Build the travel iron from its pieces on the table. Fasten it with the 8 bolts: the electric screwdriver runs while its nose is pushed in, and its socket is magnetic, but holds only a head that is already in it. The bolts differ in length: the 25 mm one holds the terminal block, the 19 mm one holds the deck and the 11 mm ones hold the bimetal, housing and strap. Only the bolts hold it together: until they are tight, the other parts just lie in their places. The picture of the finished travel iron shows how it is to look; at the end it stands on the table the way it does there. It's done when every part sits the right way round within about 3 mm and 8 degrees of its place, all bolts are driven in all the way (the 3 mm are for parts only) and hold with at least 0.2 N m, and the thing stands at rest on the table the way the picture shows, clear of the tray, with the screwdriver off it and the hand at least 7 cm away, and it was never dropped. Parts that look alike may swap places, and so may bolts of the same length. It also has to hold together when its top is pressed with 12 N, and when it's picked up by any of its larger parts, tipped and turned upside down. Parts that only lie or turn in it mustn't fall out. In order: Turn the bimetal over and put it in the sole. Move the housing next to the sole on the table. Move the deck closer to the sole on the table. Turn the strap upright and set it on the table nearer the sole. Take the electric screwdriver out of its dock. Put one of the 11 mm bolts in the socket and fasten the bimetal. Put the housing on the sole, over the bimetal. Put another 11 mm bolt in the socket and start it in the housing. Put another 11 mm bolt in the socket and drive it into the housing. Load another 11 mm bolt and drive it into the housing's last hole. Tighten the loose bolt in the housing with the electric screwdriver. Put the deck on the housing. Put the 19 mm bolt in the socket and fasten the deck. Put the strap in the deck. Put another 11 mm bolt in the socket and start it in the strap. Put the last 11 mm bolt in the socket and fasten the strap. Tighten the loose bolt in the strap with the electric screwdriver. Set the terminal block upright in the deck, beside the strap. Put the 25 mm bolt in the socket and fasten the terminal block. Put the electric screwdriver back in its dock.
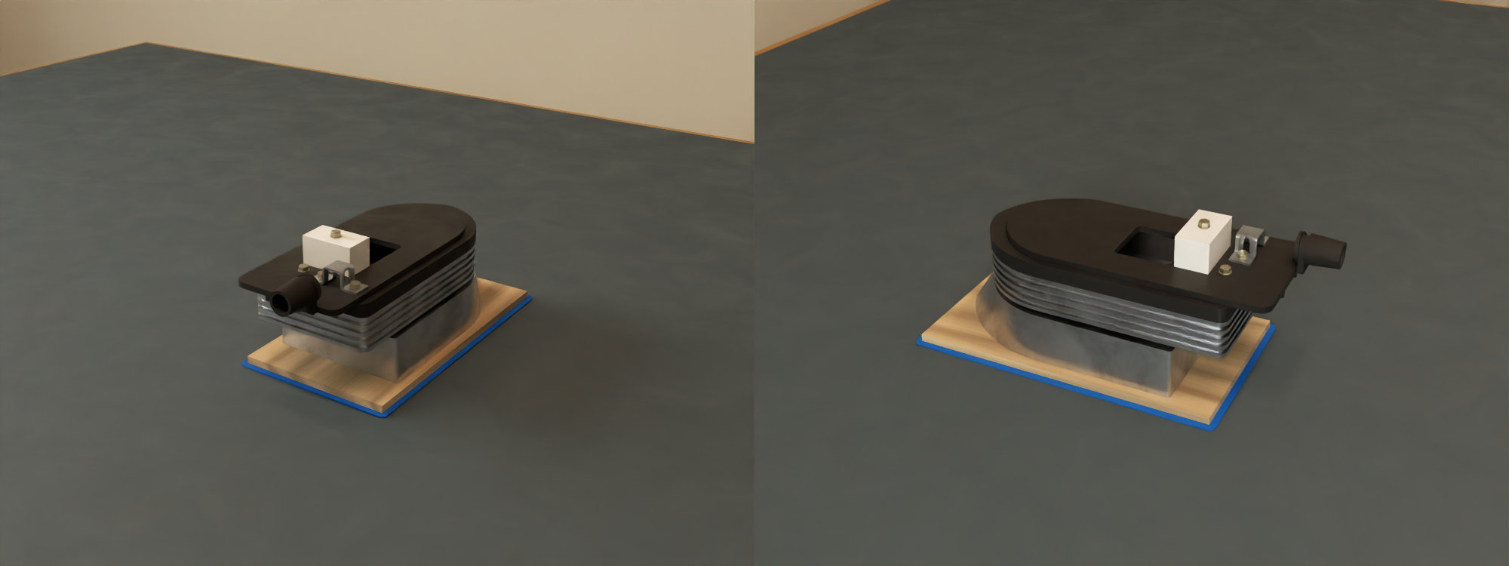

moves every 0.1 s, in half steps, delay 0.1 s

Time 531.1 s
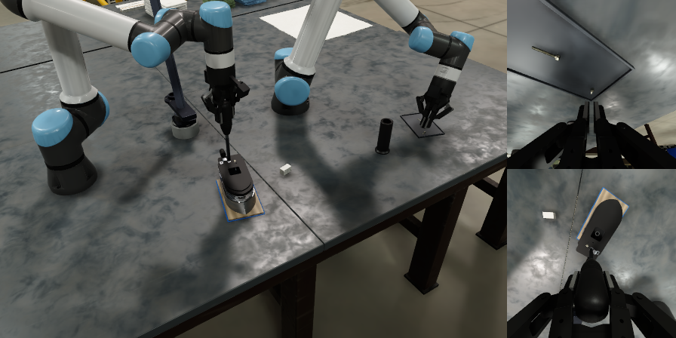C538 R473657515498600499429498429035 L637705567467588467571500429006

hold
hold
hold
hold
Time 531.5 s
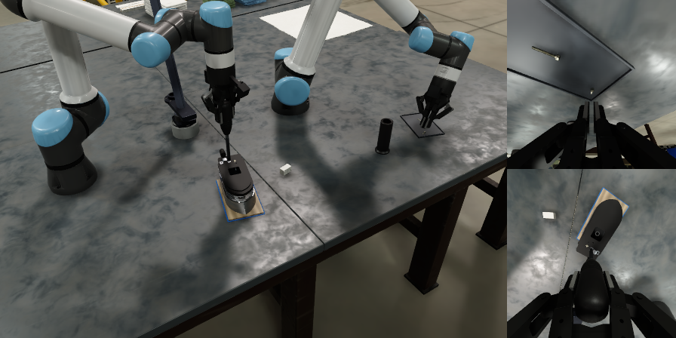C538 R473657515498600499429498429035 L637705567467588467571500429006

hold
hold
hold
hold
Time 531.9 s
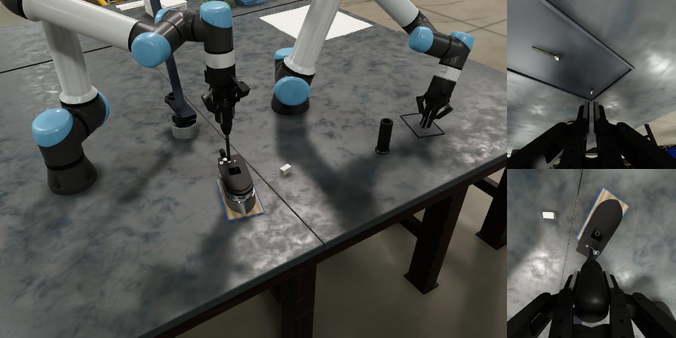C538 R473657515498600499430498429035 L637705567467588467571500429006

hold
hold
hold
hold
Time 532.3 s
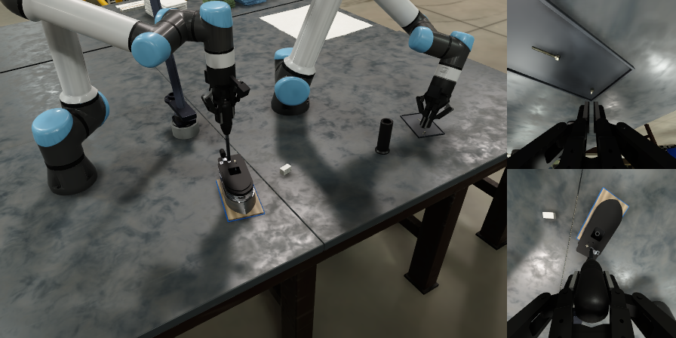C538 R473657515498600499430498429035 L637705567467588467571500429006

hold
hold
hold
hold
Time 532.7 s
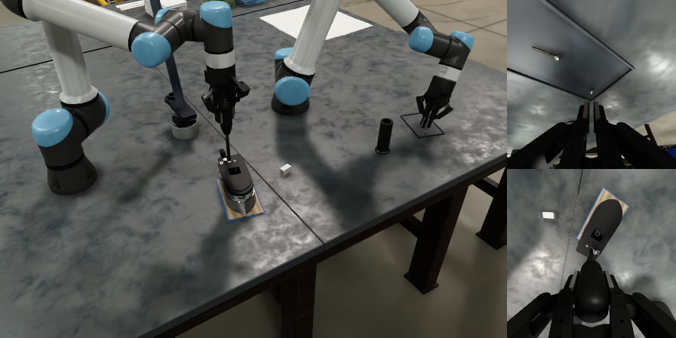C538 R473657515498600499430498429035 L637705567467588467571500429006

hold
hold
hold
hold
